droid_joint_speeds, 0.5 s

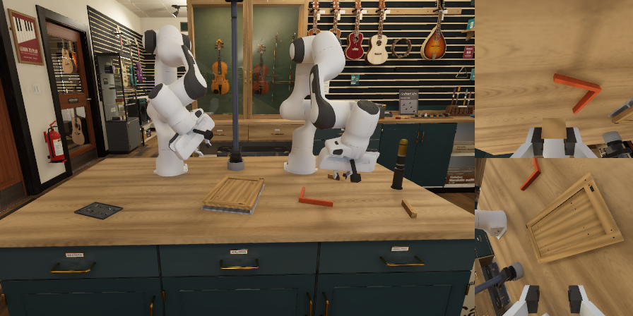R joints -41 -4 60 140 49 60 -59, 449 -128 224, -28 54 -80, 62 -53 -58, 32. L joints 13 17 -17 126 9 59 -11, 538 383 135, -35 -8 -93, 0 -100 8, 21. Camera 1476 -18 463, -97 2 -26, 2 100 -1

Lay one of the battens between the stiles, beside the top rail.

[0.09, 0.20, 0.02, -0.09, 0.24, 0.09, -0.48, 0.61, 0.17, -0.43, 0.21, 0.47, 0.46, -0.46, 0.29, 0.99]
